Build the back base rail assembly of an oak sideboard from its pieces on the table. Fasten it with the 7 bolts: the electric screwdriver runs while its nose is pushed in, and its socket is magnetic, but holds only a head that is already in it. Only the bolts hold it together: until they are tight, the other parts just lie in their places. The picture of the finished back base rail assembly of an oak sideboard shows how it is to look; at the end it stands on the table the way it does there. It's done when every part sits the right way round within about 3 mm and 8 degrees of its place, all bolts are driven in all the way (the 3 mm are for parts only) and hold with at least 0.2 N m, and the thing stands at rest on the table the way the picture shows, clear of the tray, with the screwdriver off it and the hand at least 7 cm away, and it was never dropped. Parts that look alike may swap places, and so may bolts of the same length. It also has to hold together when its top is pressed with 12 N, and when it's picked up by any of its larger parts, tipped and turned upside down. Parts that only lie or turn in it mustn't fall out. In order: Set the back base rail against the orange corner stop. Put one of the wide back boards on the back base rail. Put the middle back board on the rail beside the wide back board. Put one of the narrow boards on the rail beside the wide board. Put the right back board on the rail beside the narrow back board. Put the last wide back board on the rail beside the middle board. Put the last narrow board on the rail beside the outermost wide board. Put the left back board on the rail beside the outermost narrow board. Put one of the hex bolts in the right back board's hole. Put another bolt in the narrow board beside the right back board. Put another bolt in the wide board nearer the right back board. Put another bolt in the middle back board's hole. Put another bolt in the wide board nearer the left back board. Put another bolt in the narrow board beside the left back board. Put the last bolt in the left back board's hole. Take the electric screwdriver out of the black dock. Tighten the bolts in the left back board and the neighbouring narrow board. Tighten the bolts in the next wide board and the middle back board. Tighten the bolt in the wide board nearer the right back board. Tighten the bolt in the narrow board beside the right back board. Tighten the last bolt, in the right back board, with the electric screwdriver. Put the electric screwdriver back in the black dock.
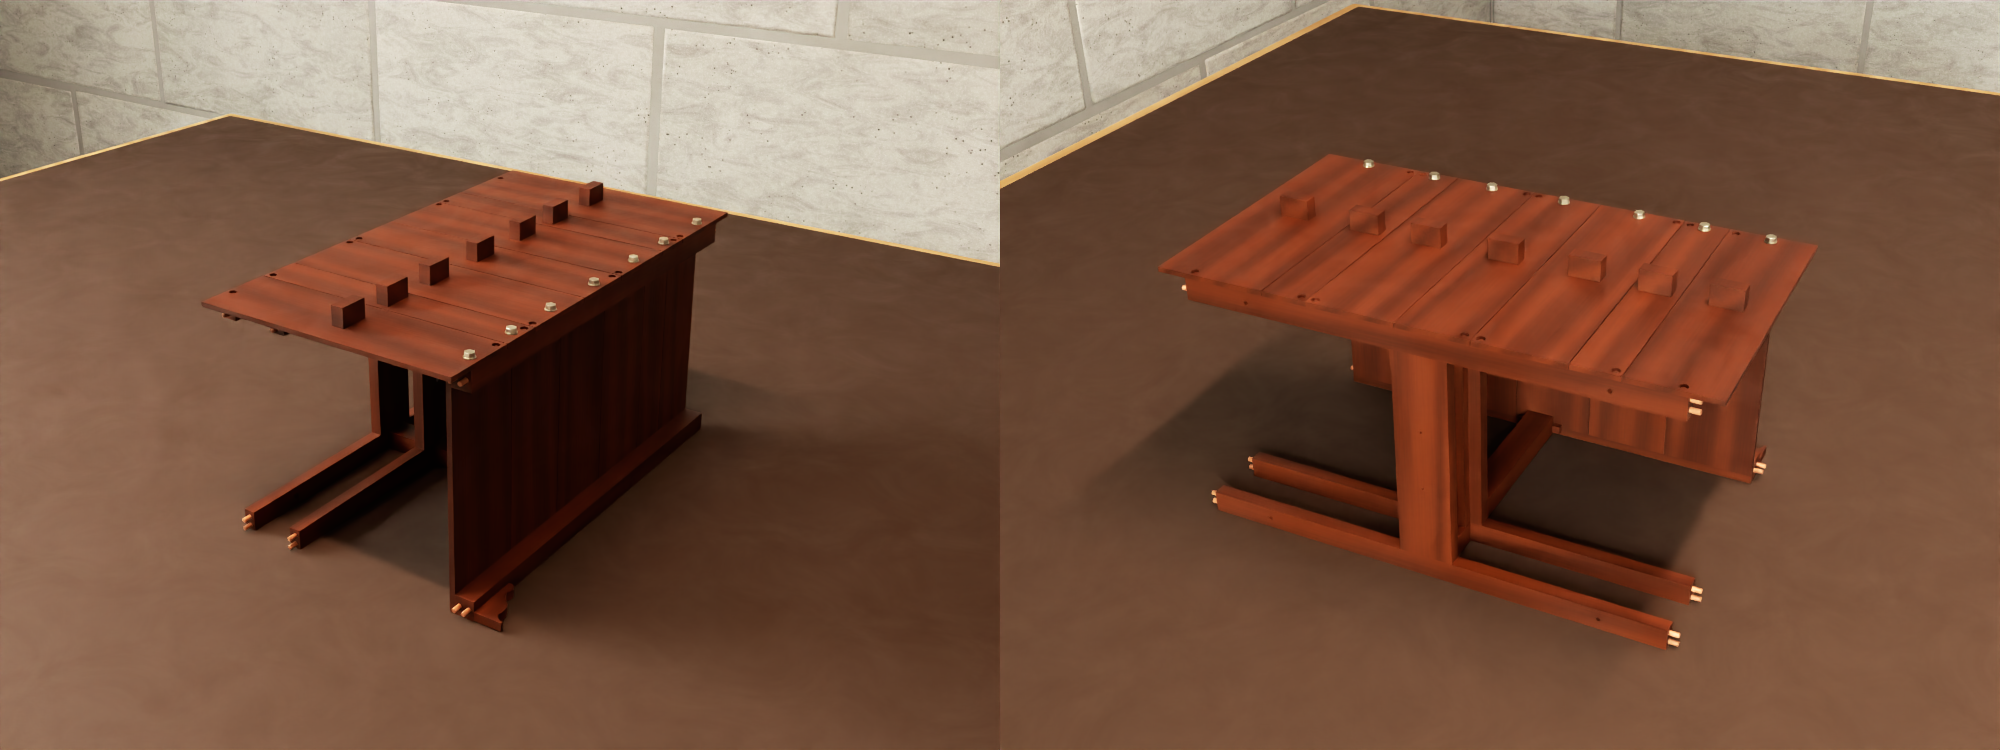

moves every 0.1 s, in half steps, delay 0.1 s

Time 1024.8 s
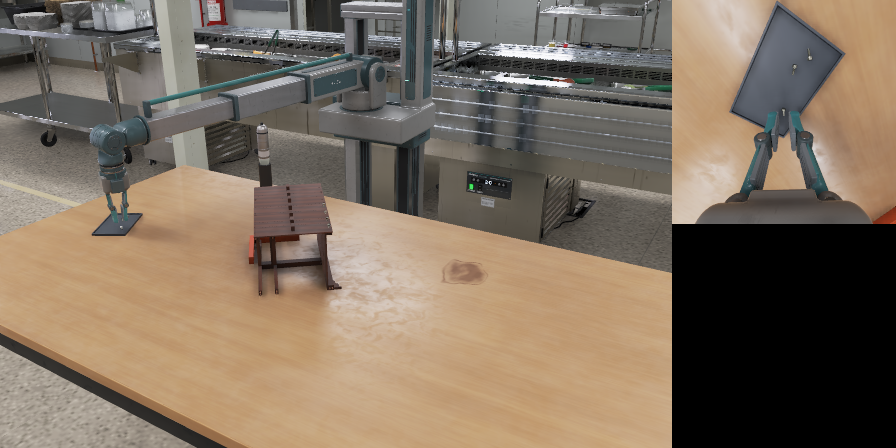C523 R344680682496600508586500551013e364623696

R492532512
R496526505
R499518502
R499512502
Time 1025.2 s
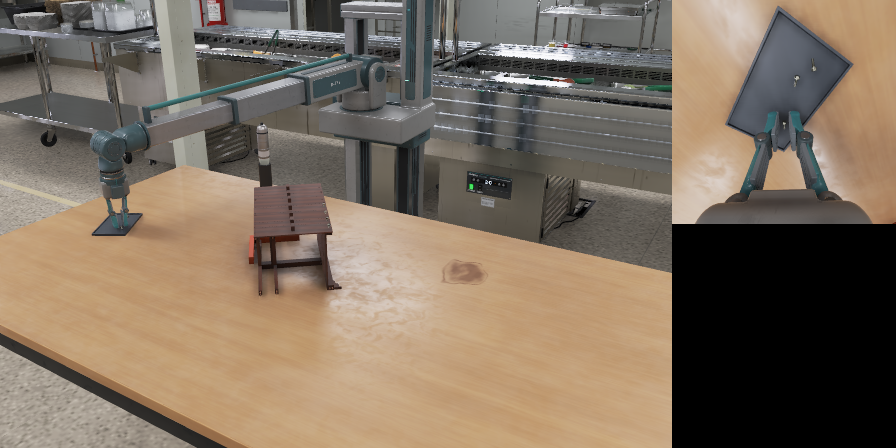C523 R343685684496600508586500552013e362627698

hold
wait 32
R500500500
R501488498
R499472502502500501494
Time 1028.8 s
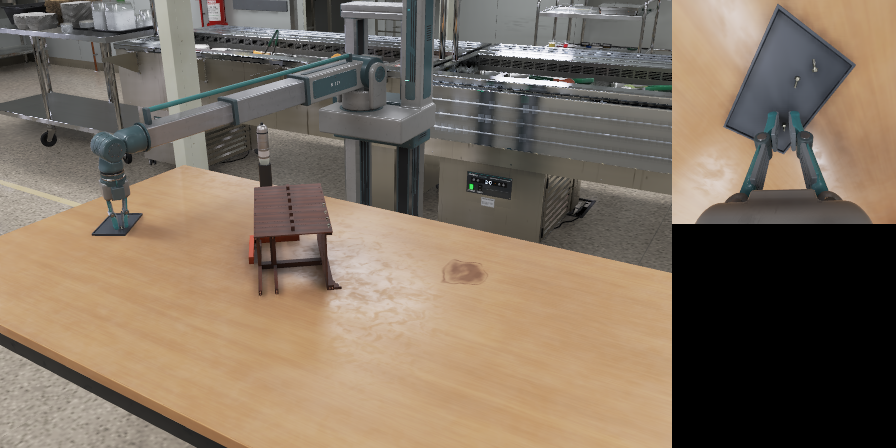C523 R343686684496600508586500552013e362628699

R492452525507502504500
R481444555514506508500
R468468586521508513500
R461500601525510514500
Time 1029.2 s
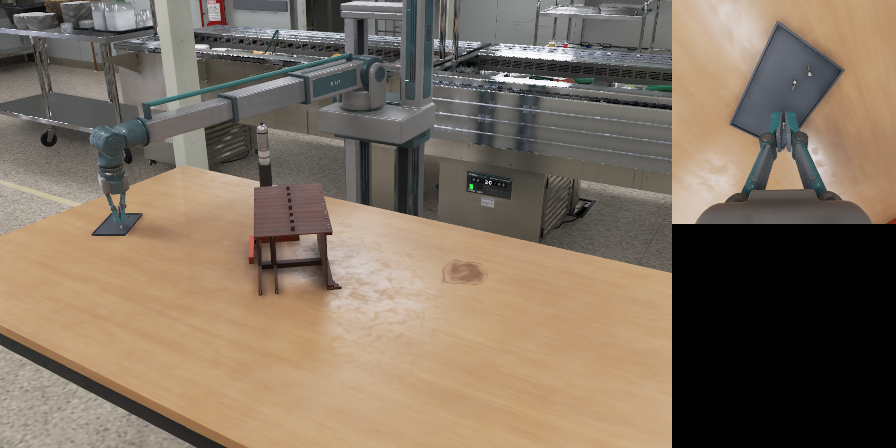C523 R342680687494599510586500551003e362623700

R469524582522508511500
R480534552
R491532522
R501528504
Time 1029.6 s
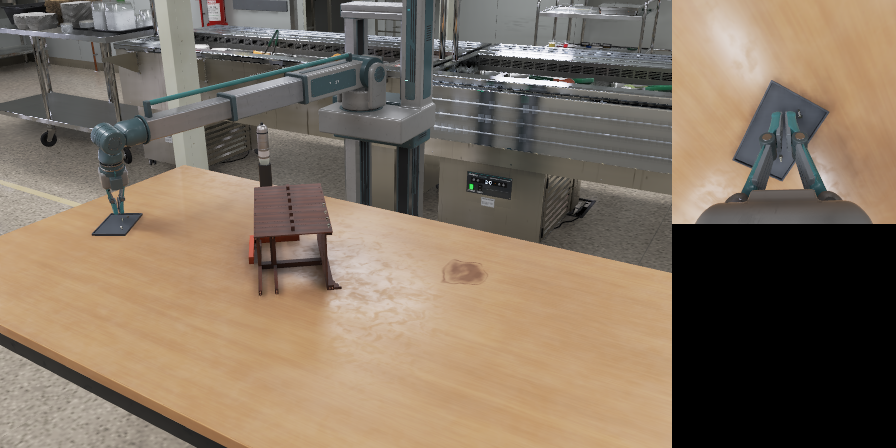C523 R337681700489597522588500547003e361625706

R504518495
R507510490
R508502486
R509500484
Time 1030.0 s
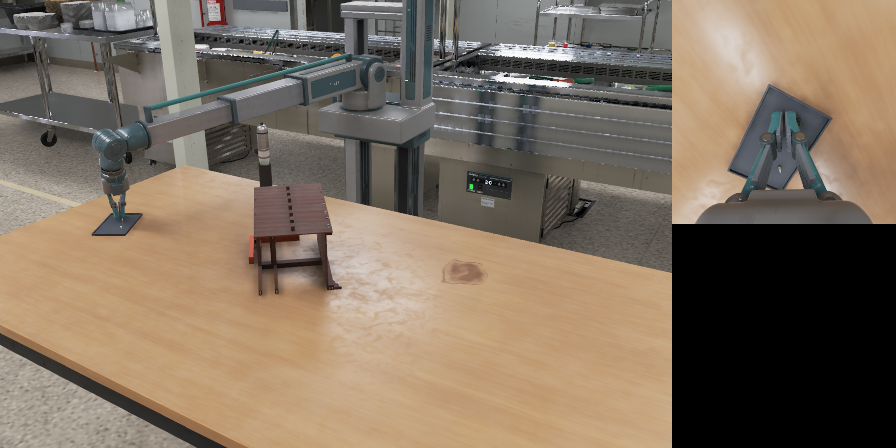C523 R338685700488597523588499547003e361629705

R510500482
R510500482
R509500484
R507500485
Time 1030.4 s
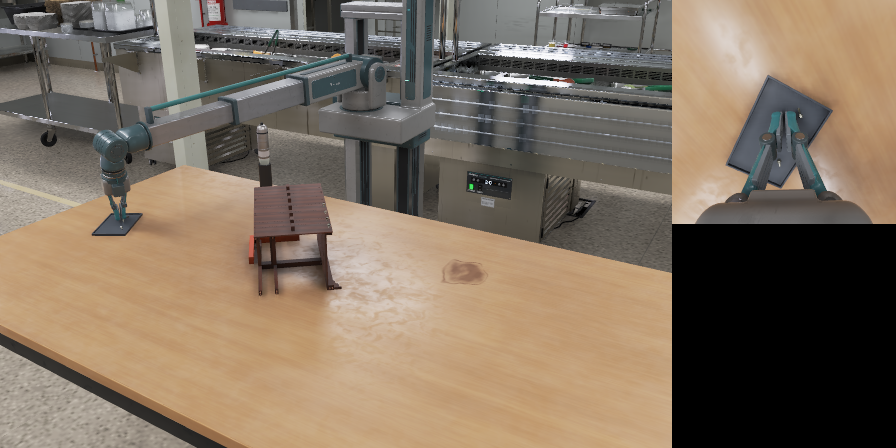C523 R339685698488597523588499547003e362629703

hold
hold
hold
hold
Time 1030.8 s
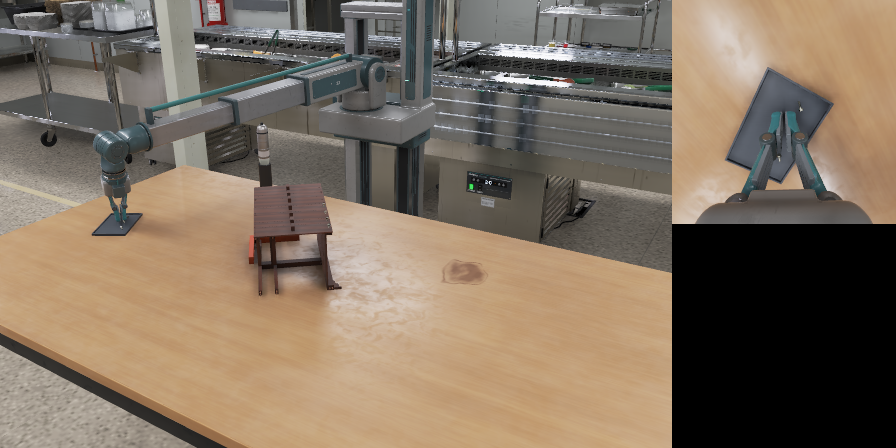C523 R340685696488597523588499547003e363629701

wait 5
R500498500
R499488502
R498476506500502500510
R499470510500522500500
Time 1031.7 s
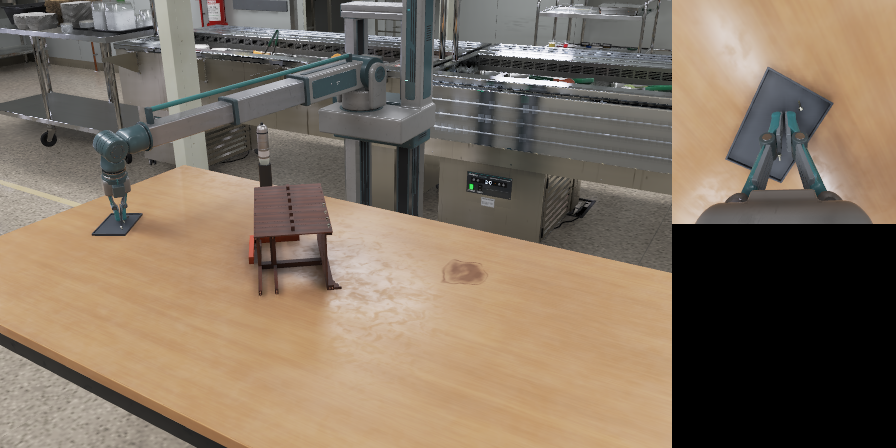C523 R340684696488597523588499547003e363628701

R500472513498546499500
R501480511496570499500
R501488511496584499500
R502492509496592499500
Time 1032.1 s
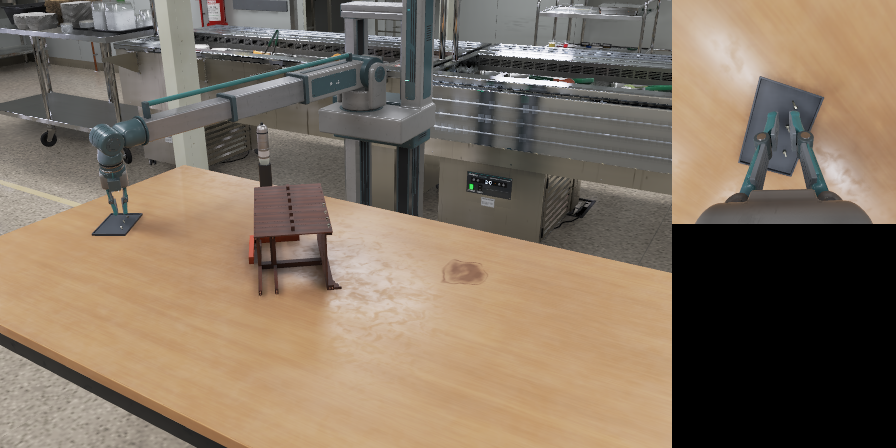C523 R340680698494597524597500525013e361625702

R503496509496594499500
R503498509496596501500
R504498507496596501500
R502498507496596501500
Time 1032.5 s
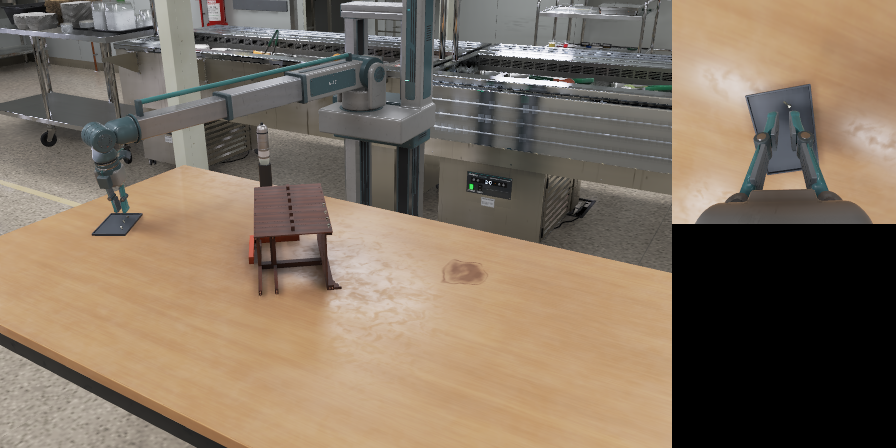C523 R340679699504597522598500482013e355623704

R502498509496596501500
R502498509497596503500
R502498509497596503500
R502498507497594503500
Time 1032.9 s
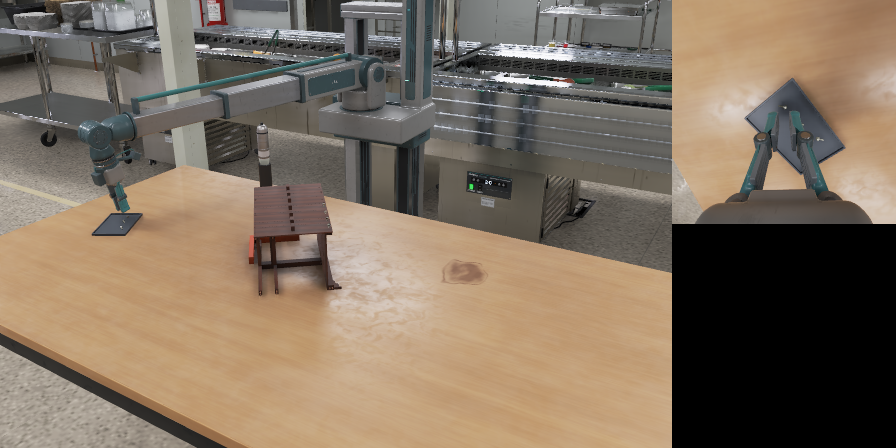C523 R341679700513598514573500432013e351623709

R502496507497594503500
R502496509498594506500
R502496509500596506500
R502498507500596506500
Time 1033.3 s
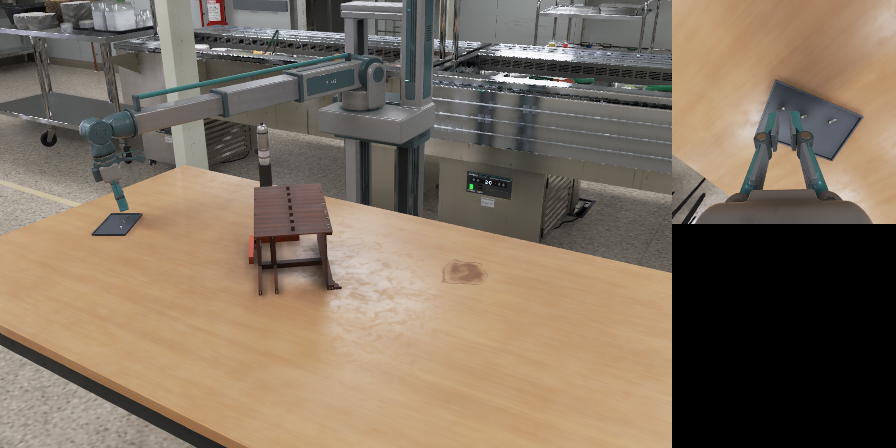C523 R341679702515599505532500405013e350622715

R500498506501596504500
R500498506501596504500
R500498506501596504500
R502498509503596505500
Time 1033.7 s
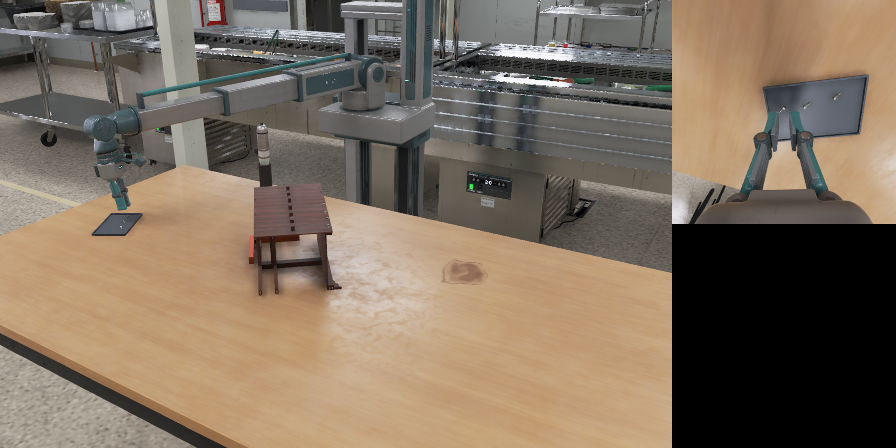C523 R341678703513599498482501402013e352622720

R502498509503594505500
R502496509503586505500
R500498506503574503500
R500498506503552503500
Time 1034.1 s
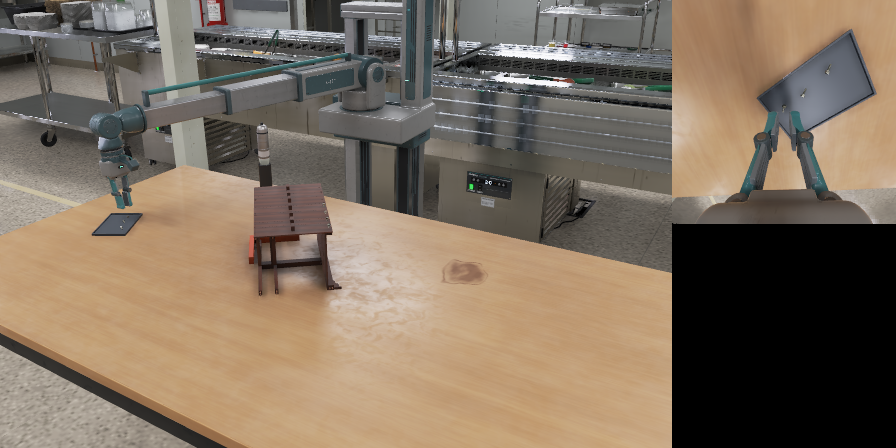C523 R341678704509599494438501421013e355621724

R501500502502530501500
hold
R500500500
hold
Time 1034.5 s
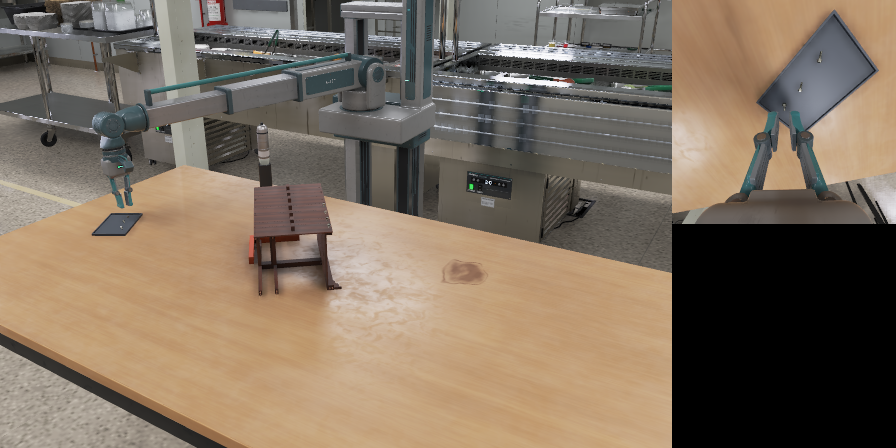C523 R341678704507600494426501433013e356621725

hold
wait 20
R504508495
R509518490499498502500
R513530485
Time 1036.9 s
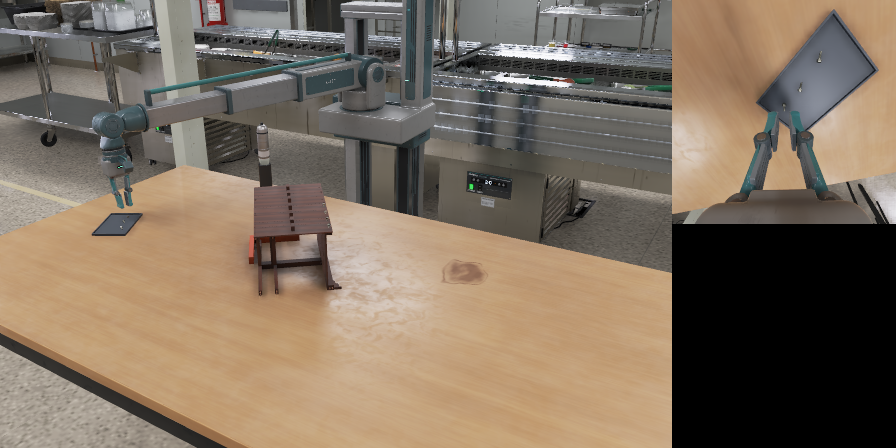C523 R342678704507600493425501433013e356621725

R516536482
R513534485
R509530490500498500500
R504524495
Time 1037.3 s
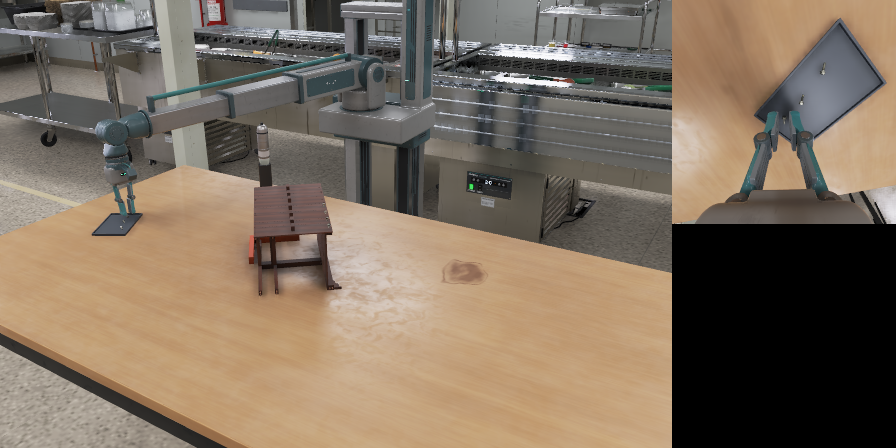C523 R344683702506600493426500433013e358625723

R501516498
R501510498
R500504500
hold
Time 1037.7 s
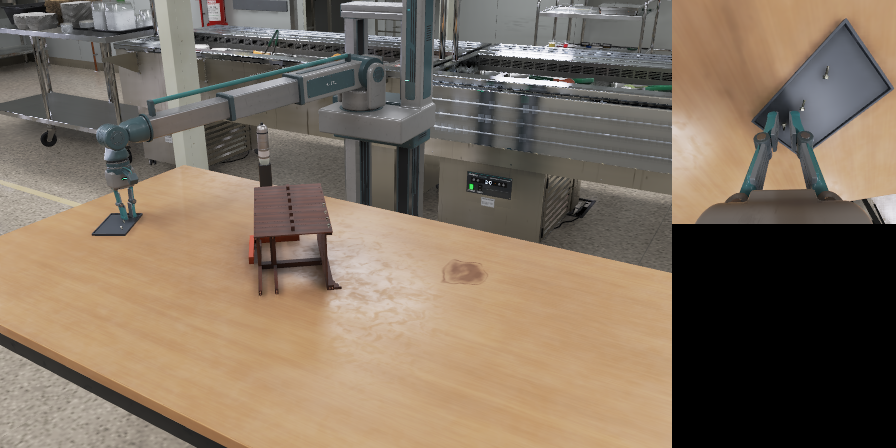C523 R344686701506600493426500432013e358628722

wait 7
R500500500500500500493
R500500500502500501493
R500500500502500501493
hold
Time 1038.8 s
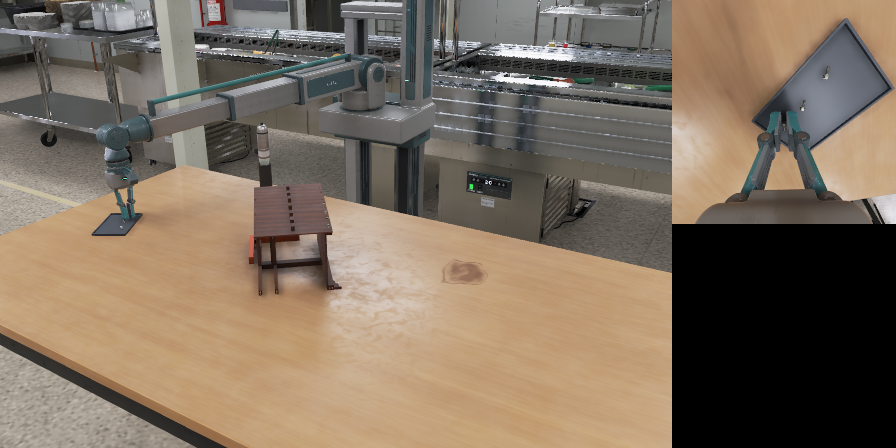C523 R344686701506600493426500432007e358628722

hold
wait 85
R500496500
R502478499500498500500
R511458497502492501500
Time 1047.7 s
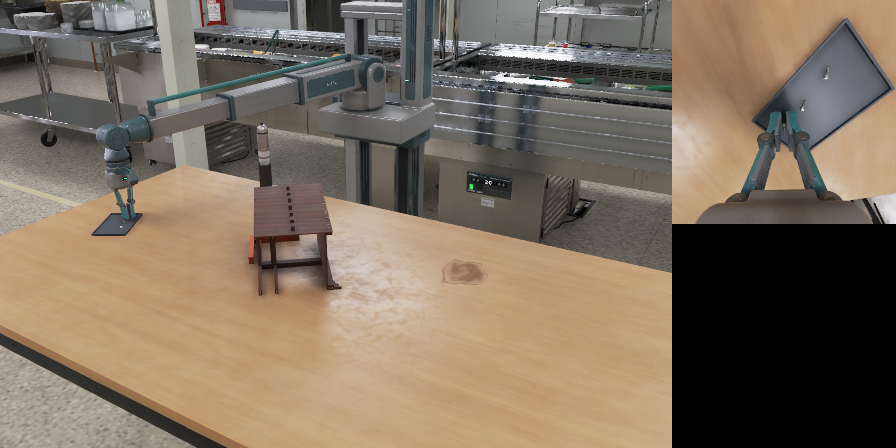C523 R344686701506600494426501432007e359628722

R540440487508470507500
R570434477515446513500
R595434464520426517500
R610436456523416520500
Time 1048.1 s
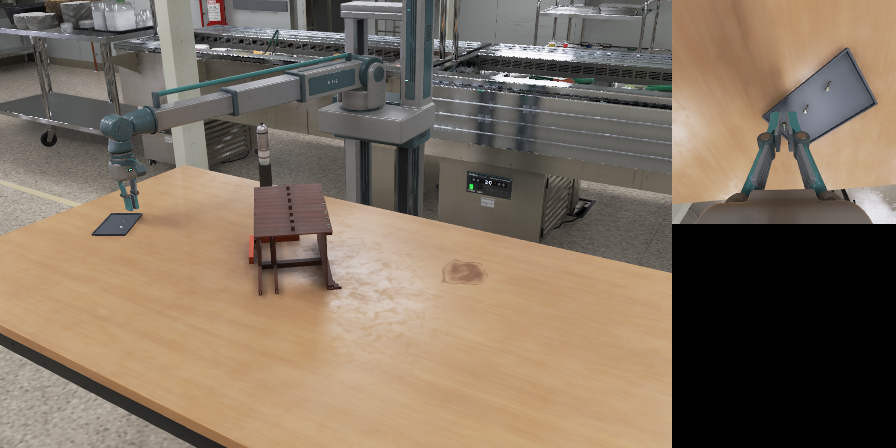C523 R348678700504600498435501424007e363621719

R617442452526410518500
R621446451528408519500
R622446449530408518500
R620448451533410516500
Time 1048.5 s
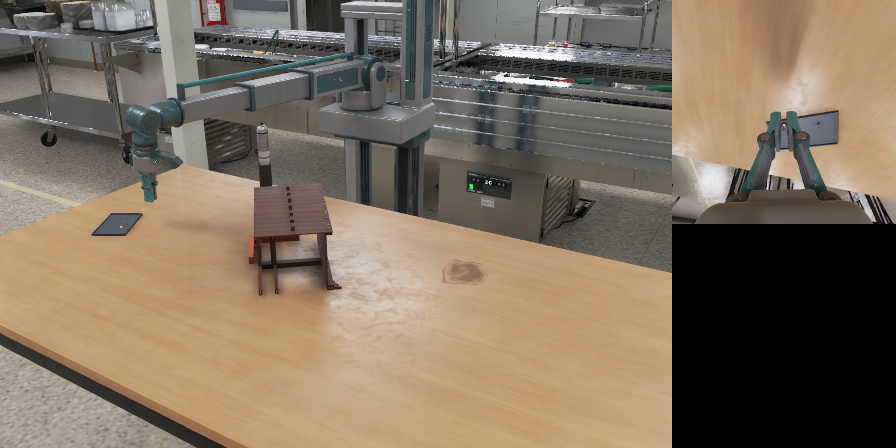C523 R367668692490599511480509402007e385613707

R620448449533410514500
R621446447535410515500
R620442449538410514500
R620440451540412514500
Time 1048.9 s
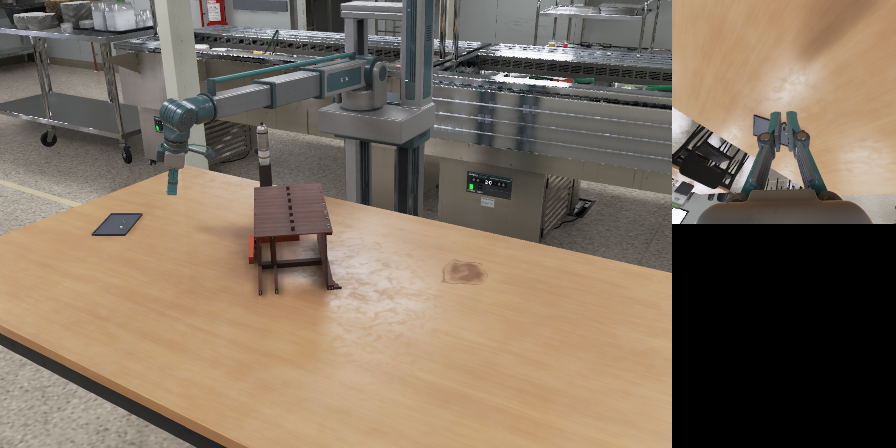C523 R386660684475595520526527407007e410608696

R620442451542414513500
R621442451545414511500
R620442451547416512500
R618442450548416513500
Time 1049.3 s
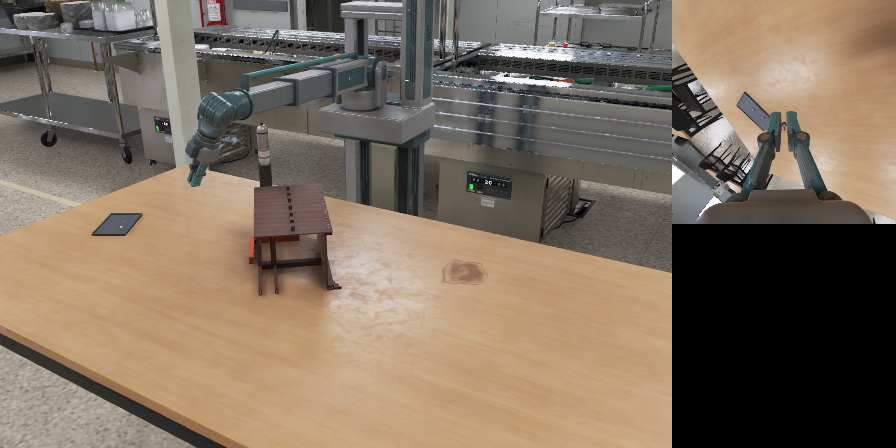C523 R404651677458587525560547436007e435604687

R618442450551418511500
R620444449553418512500
R622444449557420513500
R622446449558422516500
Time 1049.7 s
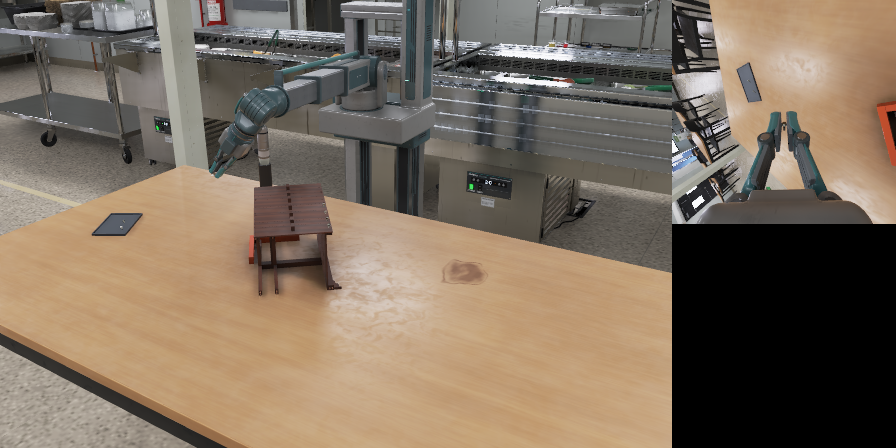C523 R419643670444579525575562475007e459601680

R624446450560424516500
R625448448561426519500
R628450445563428521500
R631456441563430526500
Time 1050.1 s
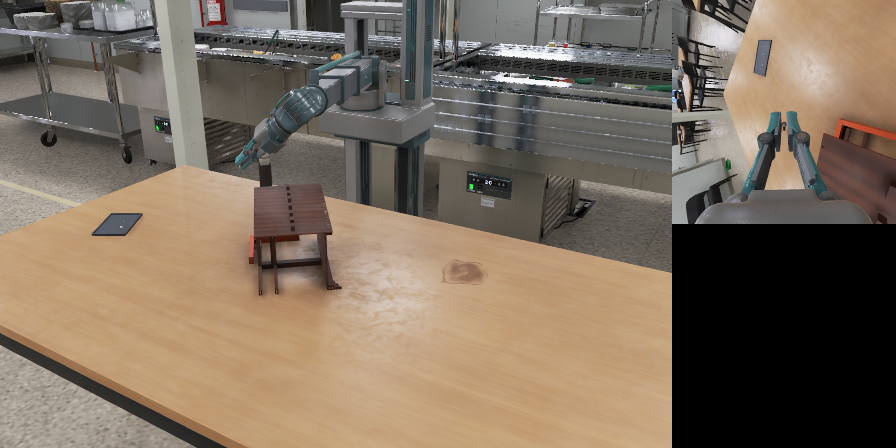C523 R438635662428566521569567526007e483600675

R636468439567434529500
R641480436568436531500
R642496439570440532500
R643510441571442534500
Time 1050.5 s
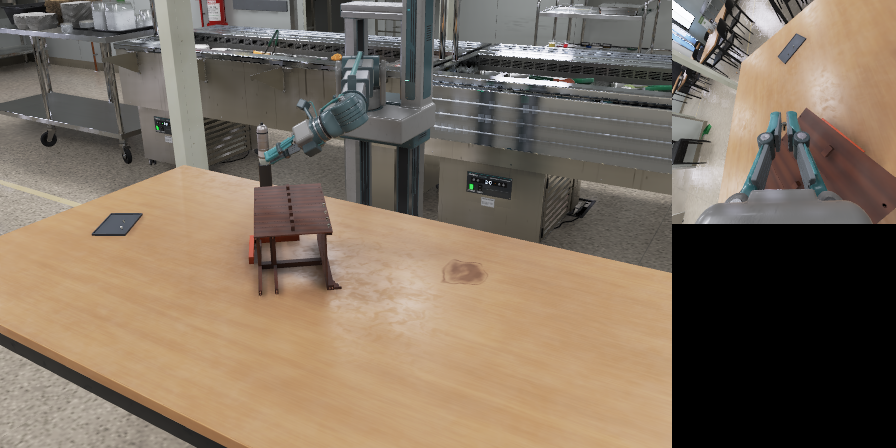C523 R461629652412547511539556573007e509603671

R643524443571446536500
R640538444572448539500
R630550443569454540500
R612562448564460538500
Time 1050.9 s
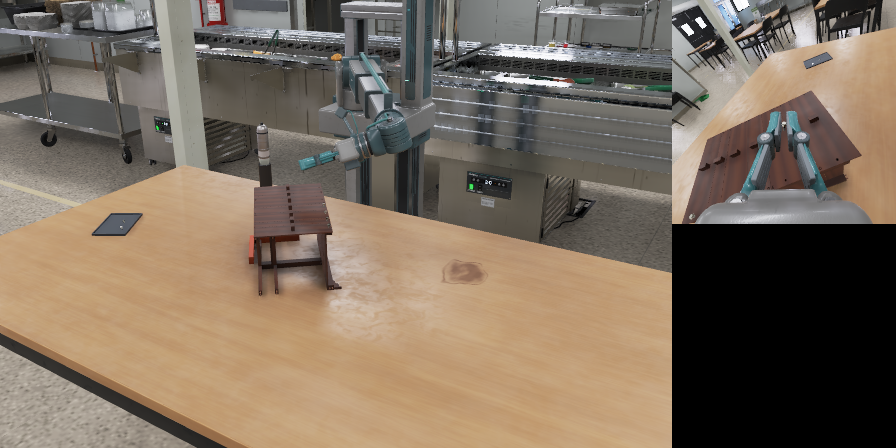C523 R483632643404527498506528596007e533615669

R573564459549470532500
R535564473532482520500
R505552485517490512500
R490540493
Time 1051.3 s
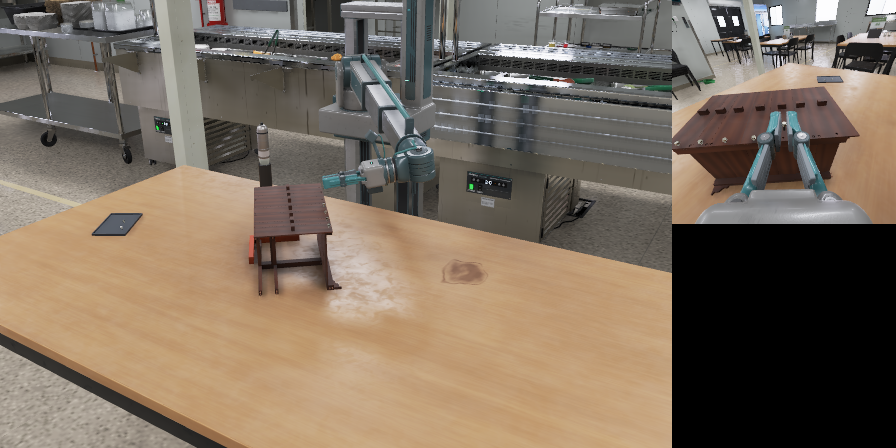C523 R494641637402514489489504599007e546631668

R489524497
hold
hold
hold
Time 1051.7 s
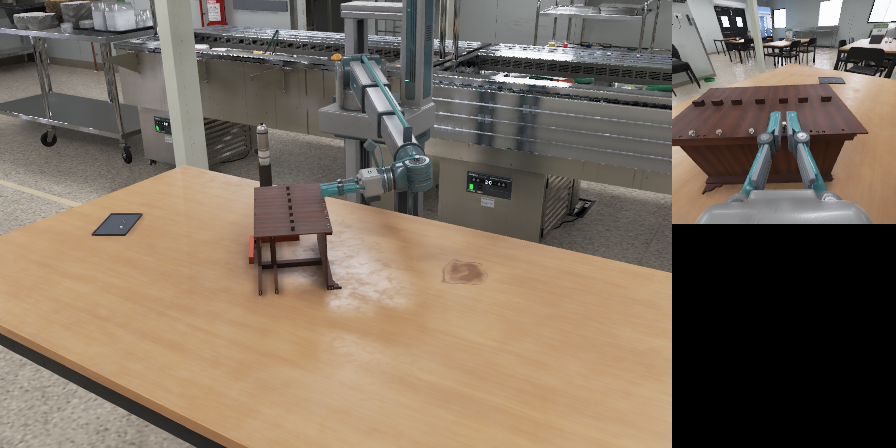C523 R493646636402512487487500599007e545637668

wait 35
R498504499502500501500
R497508497504502499500
hold
R499508498
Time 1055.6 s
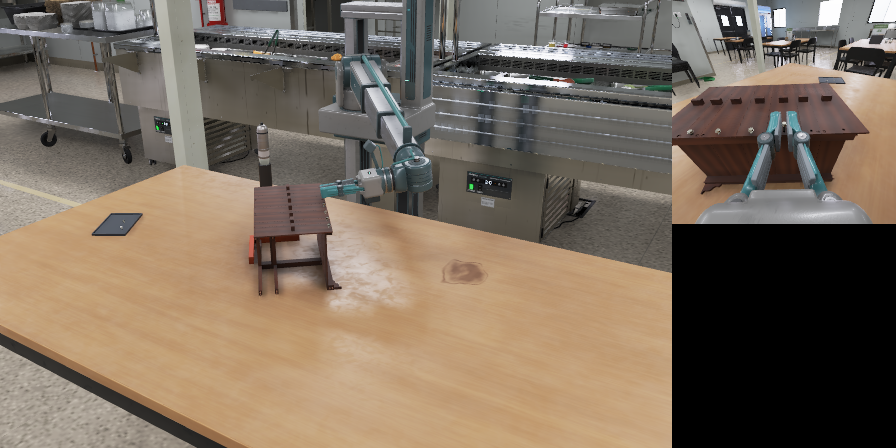C523 R492646636401512488488499599007e545637668

R500506500
hold
R500504500
R500504500
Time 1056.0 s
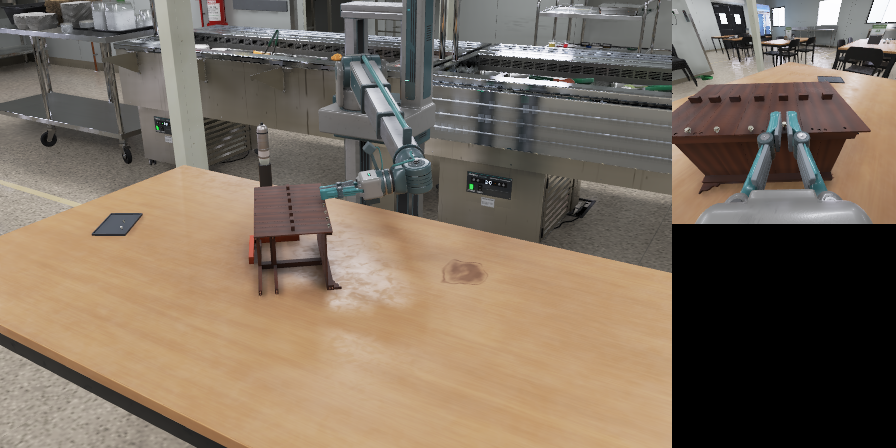C523 R492647636401513488488498599007e545638667

R500506500
R500506500
hold
hold
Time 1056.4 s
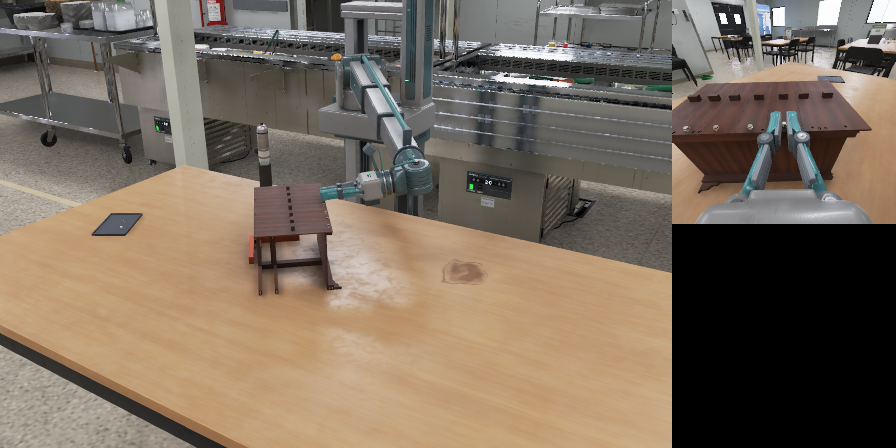C523 R492648636401513488488498599007e545638667

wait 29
R500500500500500500506
hold
hold
hold
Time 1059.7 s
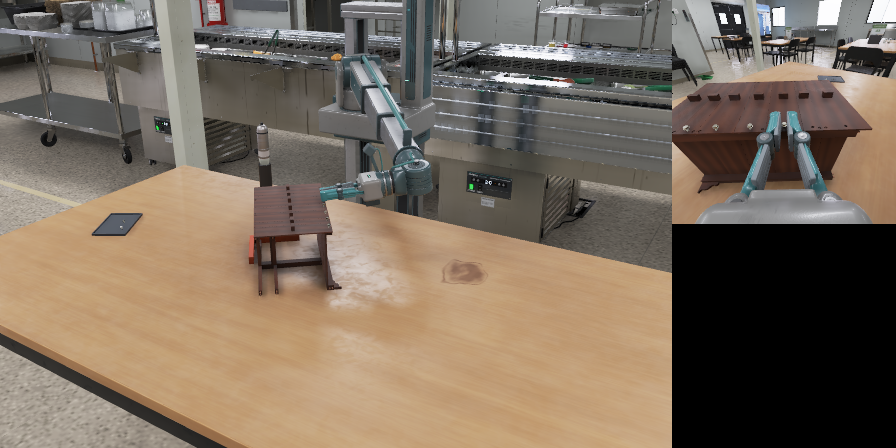C523 R492648636401513488488498599012e545639667

hold
hold
hold
hold
